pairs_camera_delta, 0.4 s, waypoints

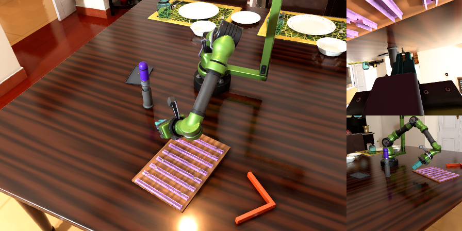R -48 33 1083, -47 -3 88, -80 43 -42, 5. Camera 819, -4 -74 -68

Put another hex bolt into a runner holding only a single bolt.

position x=+67 y=+32 z=-15 rotation rx=+4.8 ry=-15.4 rz=-6.6 grip=-1
